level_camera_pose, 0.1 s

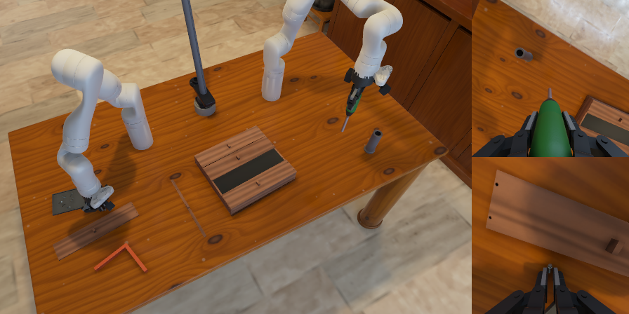R -509 1180 605, -6 100 4, -57 0 -82, 7. L 426 883 872, 1 100 0, -54 0 -84, 39. Camera 1966, 0 82 58, 100 -1 0
R373795401494600504443500418007 L606721468501600500446500416039

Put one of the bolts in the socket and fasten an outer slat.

R373795401494600504443500418000 L606720468501600500446500416000
